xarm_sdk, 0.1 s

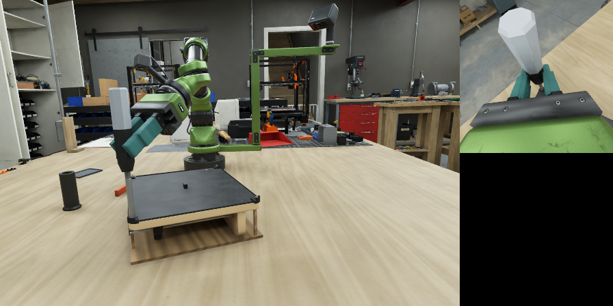R 664 -47 218, 68 -47 -56, -57 -82 0, 28. Camera 1141 149 301, -98 -4 -20, -3 100 -3
arm.set_servo_cartesian([664.0, -47.3, 218.2, -179.9, -56.0, -34.9])
arm.set_gripper_position(256)

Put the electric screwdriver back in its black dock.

arm.set_servo_cartesian([664.1, -47.3, 224.2, -179.9, -55.5, -35.0])
arm.set_gripper_position(3)
